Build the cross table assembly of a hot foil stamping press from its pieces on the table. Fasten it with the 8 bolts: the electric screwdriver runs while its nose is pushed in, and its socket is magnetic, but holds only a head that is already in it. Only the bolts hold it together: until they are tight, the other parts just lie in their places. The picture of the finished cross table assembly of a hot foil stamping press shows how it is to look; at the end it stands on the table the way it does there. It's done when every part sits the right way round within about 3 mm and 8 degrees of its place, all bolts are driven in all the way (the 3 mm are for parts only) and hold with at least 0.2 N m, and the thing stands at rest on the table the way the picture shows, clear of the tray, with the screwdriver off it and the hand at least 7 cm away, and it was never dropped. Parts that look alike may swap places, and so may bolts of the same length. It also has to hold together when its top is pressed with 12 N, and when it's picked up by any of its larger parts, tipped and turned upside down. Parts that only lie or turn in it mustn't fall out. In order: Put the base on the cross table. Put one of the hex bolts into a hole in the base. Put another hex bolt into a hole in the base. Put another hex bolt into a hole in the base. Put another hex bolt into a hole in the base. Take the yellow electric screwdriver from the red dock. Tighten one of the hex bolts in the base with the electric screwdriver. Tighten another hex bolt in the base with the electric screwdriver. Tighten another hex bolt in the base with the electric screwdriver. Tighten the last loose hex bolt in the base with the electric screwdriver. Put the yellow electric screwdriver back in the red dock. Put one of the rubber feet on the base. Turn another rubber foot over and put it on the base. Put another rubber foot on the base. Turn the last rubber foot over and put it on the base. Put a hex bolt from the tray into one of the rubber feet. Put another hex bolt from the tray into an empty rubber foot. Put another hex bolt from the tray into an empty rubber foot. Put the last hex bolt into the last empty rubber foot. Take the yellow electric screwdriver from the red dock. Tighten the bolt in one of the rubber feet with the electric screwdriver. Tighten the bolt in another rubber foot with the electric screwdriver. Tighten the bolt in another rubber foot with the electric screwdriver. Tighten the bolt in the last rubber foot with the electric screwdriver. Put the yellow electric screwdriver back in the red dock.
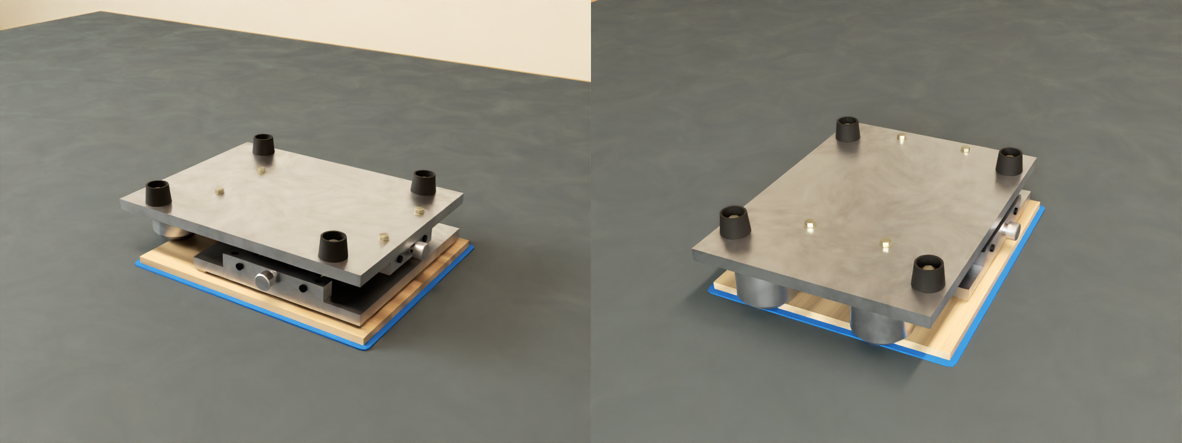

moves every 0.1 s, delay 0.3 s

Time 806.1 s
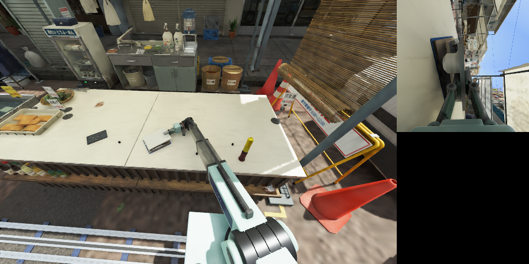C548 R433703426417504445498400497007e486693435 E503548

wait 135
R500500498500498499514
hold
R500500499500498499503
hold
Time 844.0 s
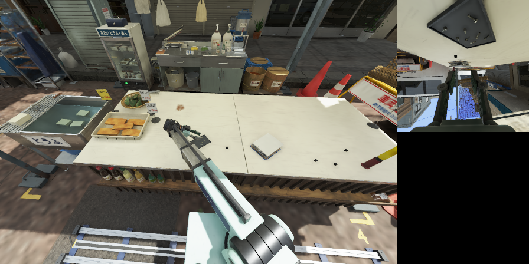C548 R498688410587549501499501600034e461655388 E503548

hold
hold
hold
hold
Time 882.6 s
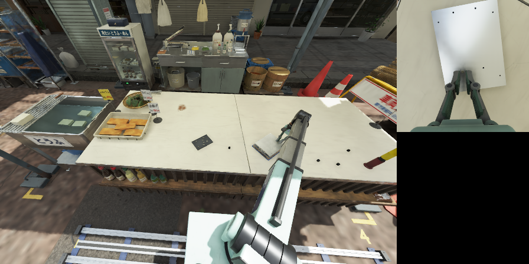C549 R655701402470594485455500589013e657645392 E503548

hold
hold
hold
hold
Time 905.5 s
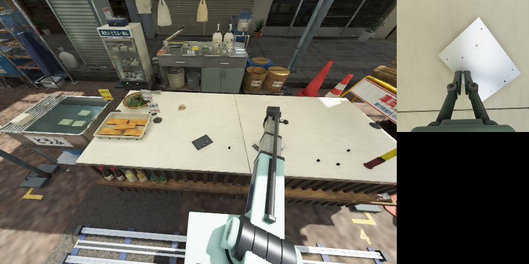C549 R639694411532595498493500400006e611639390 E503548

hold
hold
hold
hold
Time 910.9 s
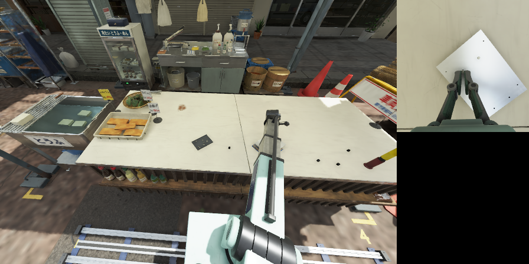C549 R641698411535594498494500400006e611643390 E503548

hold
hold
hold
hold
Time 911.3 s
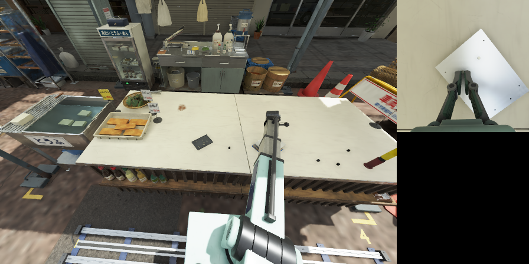C549 R642699411535594499494502400006e611644389 E503548

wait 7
R499501500
R499501500500500499500
hold
hold
hold
hold
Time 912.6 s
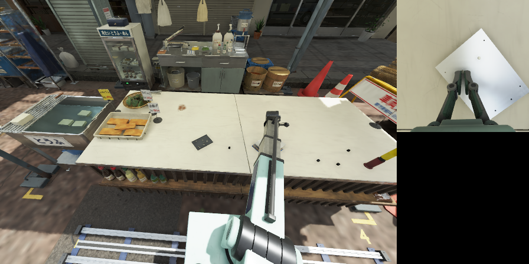C549 R641699411536593499494502400006e611644389 E503548

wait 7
R500501500
R500502500
R500505500
R500506500
hold
hold
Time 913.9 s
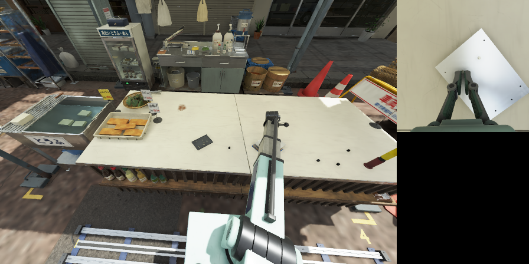C549 R641699411536593499494502400006e610644389 E503548

hold
hold
hold
hold
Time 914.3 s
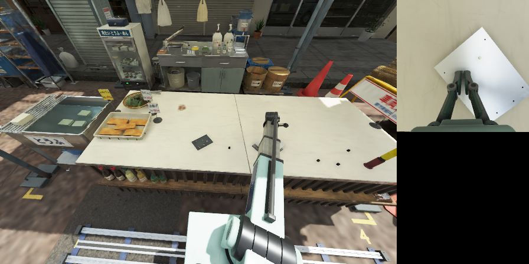C549 R641701411536593499494502400006e610645389 E503548

hold
hold
hold
hold
hold
R500500500500500500506
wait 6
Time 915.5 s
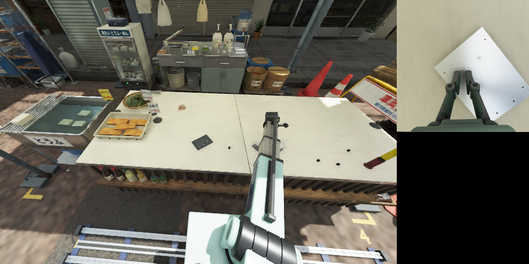C549 R641701411536593499494502400012e610645389 E503548

hold
hold
hold
hold
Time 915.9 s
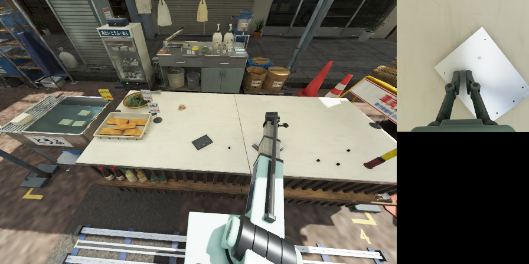C549 R641701411536593499494502400012e610645389 E503548

hold
hold
hold
hold
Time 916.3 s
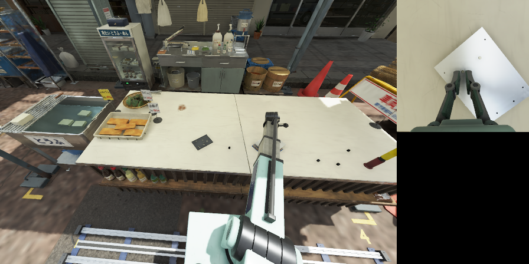C549 R641701411536593499494502400013e610645389 E503548

hold
hold
hold
hold
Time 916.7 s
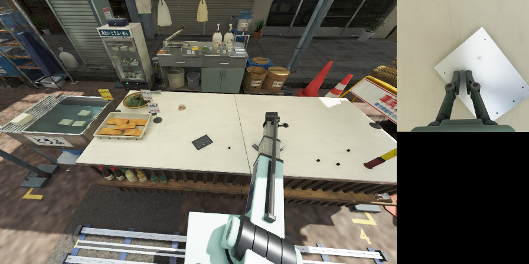C549 R641701411536593499494502400012e610645389 E503548

hold
R500499500
R499495500
R497489500500501501500
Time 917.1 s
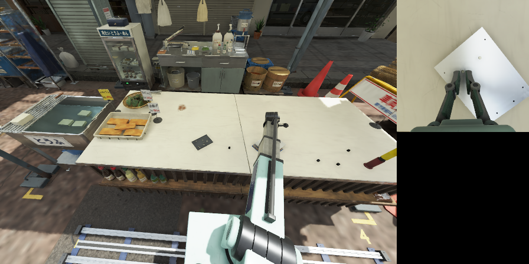C549 R641701411536593499494502400012e610645389 E503548

R490481500502502503500
R480476500504505507509
R465476499507507511500
R451480499509510515500
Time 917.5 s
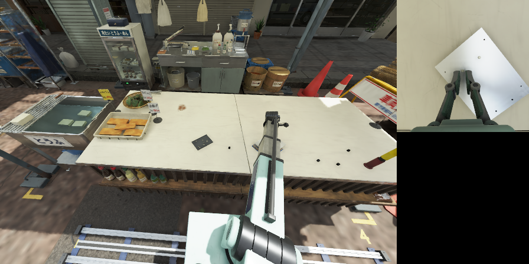C549 R641698411535594499493502400012e610643389 E503548

R441487500511512517500
R434493501512513519500
R431498500513513519500
R428500500513513520500
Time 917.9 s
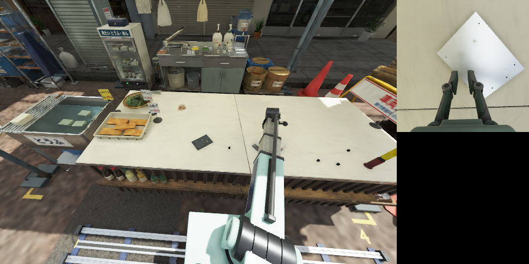C549 R628691411522597505483509402022e605635385 E503548

R428501499513513520500
R429502500513514520500
R430503500513514520500
R431503501513514520500
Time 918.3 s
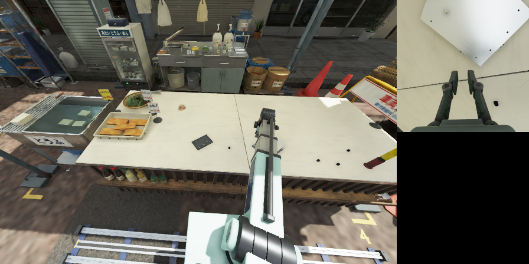C549 R606691411504598517467517407022e594634378 E503548

R431505501513513520500
R431506502513513520500
R431506502513513520500
R432507501513513520500
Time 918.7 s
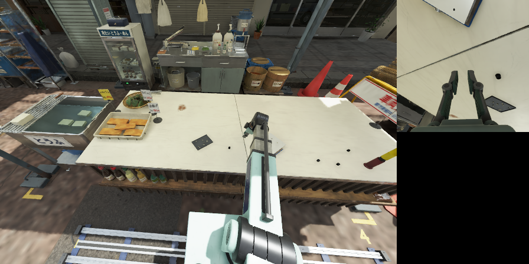C549 R581692411485593533447521418022e583637370 E503548

R431508500513513520500
R432509500514514520500
R432510499514514520500
R433511499513514520500
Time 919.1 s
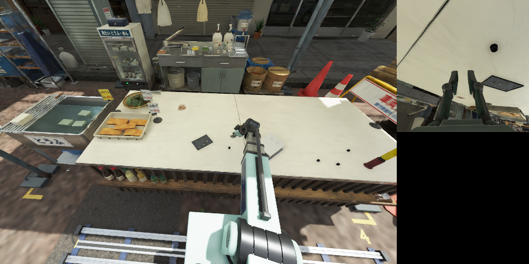C549 R560694412472583549432519429022e571643361 E503548

R433512499513513520500
R435515500513513520500
R438518500513513519500
R446522500512512518500
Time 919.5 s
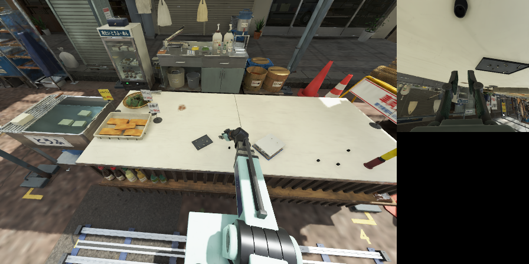C549 R538698412464568564419512442021e557652352 E503548

R459523500509510514500
R473523500506507510500
R485517500
R493512500
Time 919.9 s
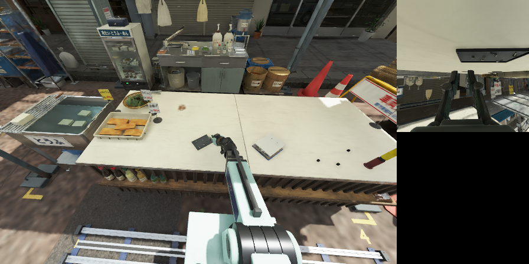C549 R522704412462552576411503454022e544664346 E503548

hold
hold
hold
hold
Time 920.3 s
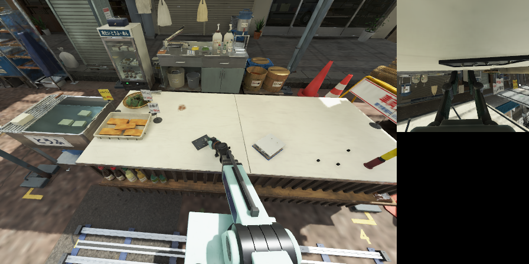C549 R519708412462550578410501456022e541669345 E503548

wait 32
R500500500501501500491
R500501500501504500500
R500502500501507500500
R499504500500511500500
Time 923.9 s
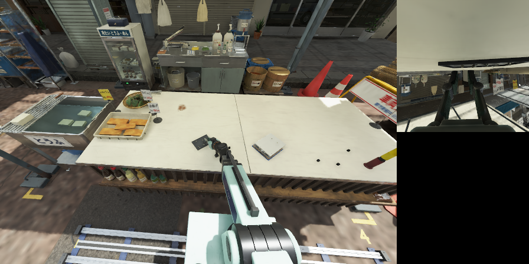C549 R519708412462550578410501456021e541670345 E503548

R500506500500512500500
R499508500500511500500
R499509500500508500500
R500508500
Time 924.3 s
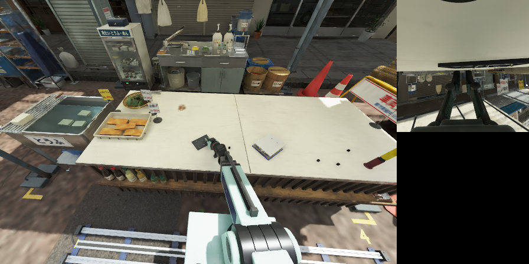C549 R519709412471549582406501466013e537671343 E503548

R500506500
hold
hold
hold
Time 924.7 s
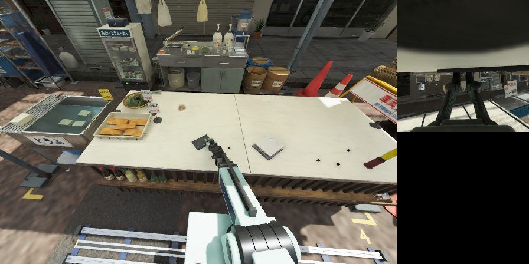C549 R519711412475549584404501471013e535672342 E503548

R500503500499500500494
R500503500499500500494
R500503500499500500494
R501503500500500500493
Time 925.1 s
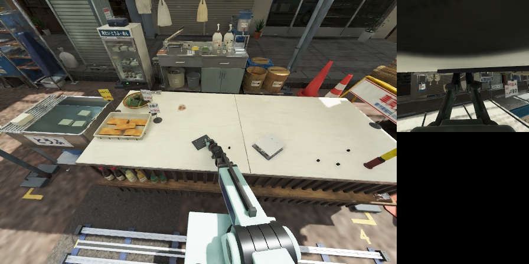C549 R519711412476549584404501471012e535673342 E503548

hold
hold
hold
hold
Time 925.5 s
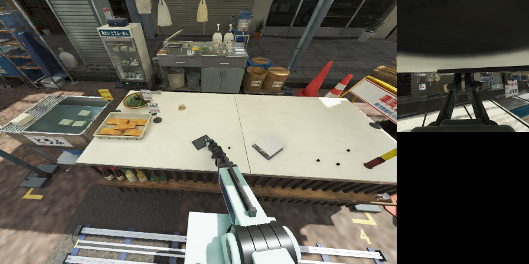C549 R519711412475548584404501472006e535673342 E503548

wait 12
R501499500498499499500
R503494500
R510486498495498497500
R518478496493497496500
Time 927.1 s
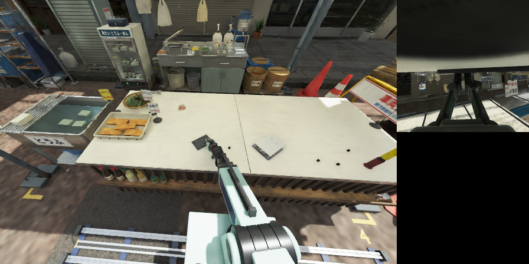C549 R519711412475549584404501471006e535673342 E503548

R530474493488496493500
R544474489484495490500
R557476486480494488500
R565479483478493486500
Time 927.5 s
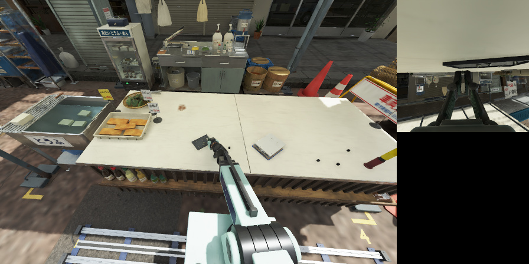C549 R523706411475555579405502468006e539665343 E503548

R569482483478493486500
R569485482477493485500
R569487483477492485500
R569489483477492485500
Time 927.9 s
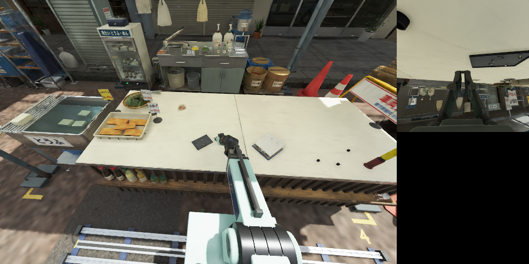C549 R544698405479576561409507459006e552651346 E503548

R570490483477492486500
R570492483477492486500
R570492483477492486500
R570493483476492486500
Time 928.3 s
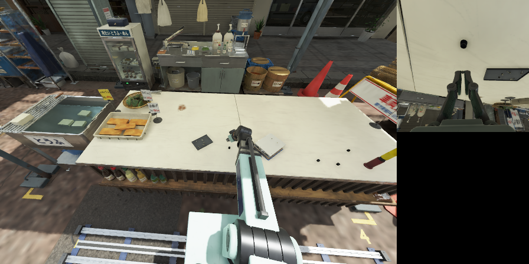C549 R563694401486590542413510451006e565641353 E503548

R570493482476492486500
R570495483476492486500
R570497483477491486500
R570499483477491486500
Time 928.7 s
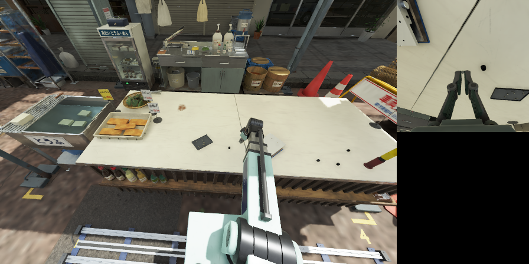C549 R585692395498598517419509442006e579635362 E503548

R568503484477491486500
R563507484478492487500
R553513487481493489500
R537518490486494492500
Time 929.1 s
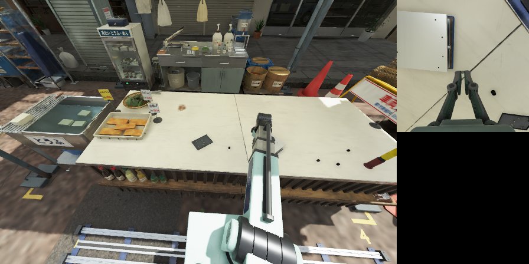C549 R607691390512599493426505433006e591634370 E503548

R523519494491496494500
R511515497
R504510499
hold
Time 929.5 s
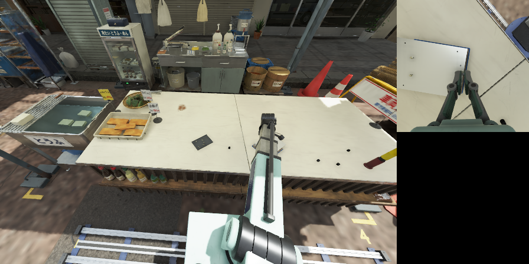C549 R621695386523595477430500428006e598640376 E503548

hold
hold
hold
hold
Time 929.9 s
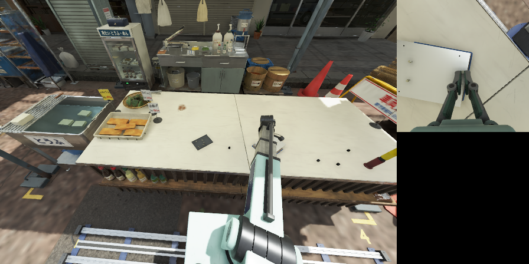C549 R622698386525594476431500428006e598642376 E503548

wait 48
R500502500500500501500
R500504501
hold
hold
R500501500
hold
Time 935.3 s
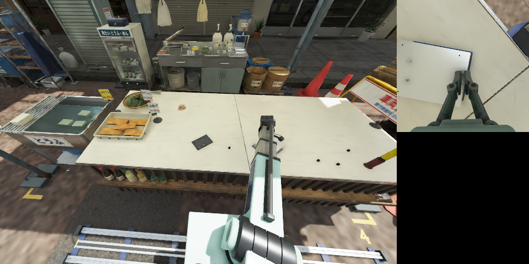C549 R622699386524594476431499428006e599643377 E503548

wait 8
R500503500
R500505500
R500506500
hold
hold
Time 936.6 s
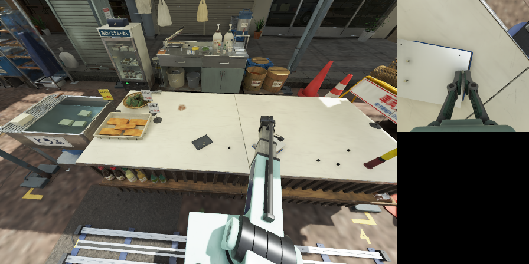C549 R622700386524594476431499428006e599644377 E503548

hold
hold
hold
hold
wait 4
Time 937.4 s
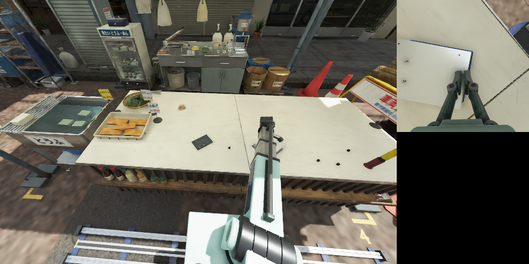C549 R622701386524594476431499428006e599645377 E503548

R500500500500500500514
R500500500500500500506
hold
hold
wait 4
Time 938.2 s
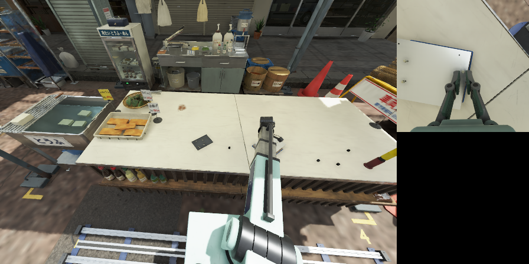C549 R622701386524594476431499428013e599645377 E503548

hold
hold
hold
hold
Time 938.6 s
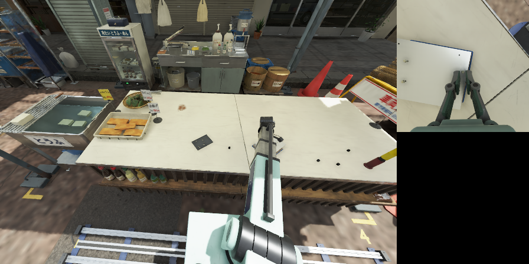C549 R622701386524594476431499428012e599645377 E503548

hold
hold
hold
hold
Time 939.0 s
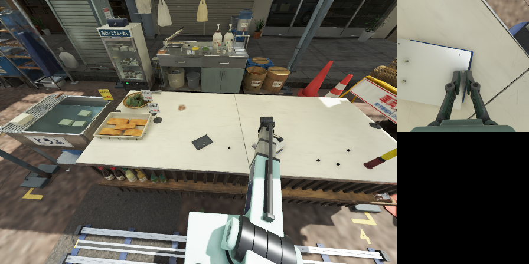C549 R622701386524594476431499428012e599645377 E503548

hold
hold
hold
hold
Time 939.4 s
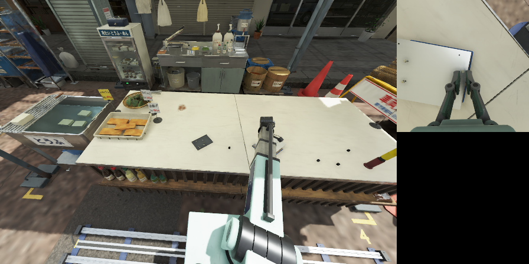C549 R622701386524594476431499428013e599645377 E503548

hold
hold
hold
hold
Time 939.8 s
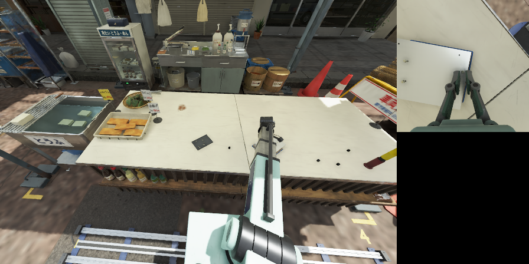C549 R622701386524594476431499428013e599645377 E503548

hold
hold
hold
hold
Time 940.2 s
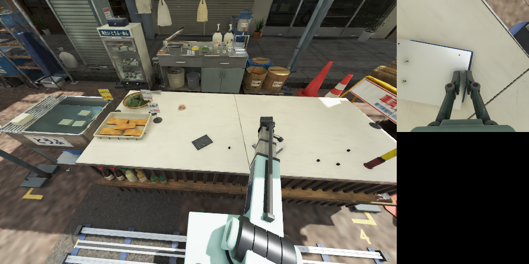C549 R622701386524594476431499428013e599645377 E503548

hold
hold
hold
hold
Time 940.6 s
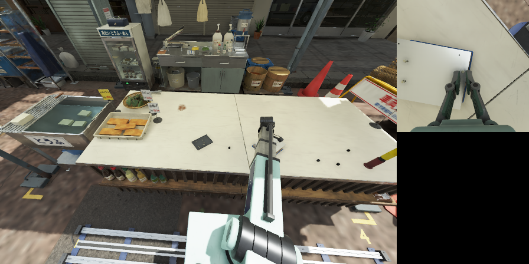C549 R622701386524594476431499428013e599645377 E503548

hold
hold
hold
hold
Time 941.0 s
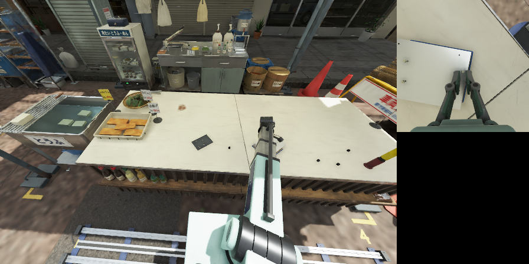C549 R622701386524594476431499428013e599645377 E503548

hold
hold
hold
hold
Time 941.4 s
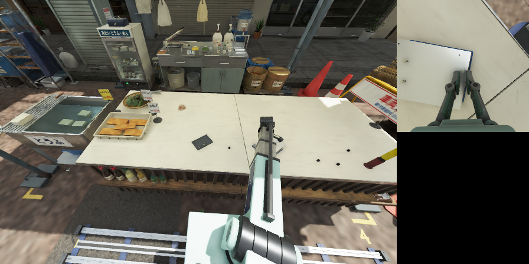C549 R622701386524594476431499428013e599645377 E503548

hold
hold
hold
hold
